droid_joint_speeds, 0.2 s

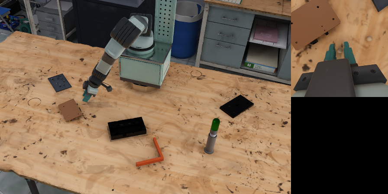R joints -11 63 -35 135 -9 -19 67, 286 -249 42, 3 -47 -88, -90 -40 18, 24. Camera 1398 423 1161, -72 -21 -66, -30 95 3

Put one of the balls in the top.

[0.19, 0.05, 0.15, -0.14, -0.10, 0.10, -0.02, 0.74]
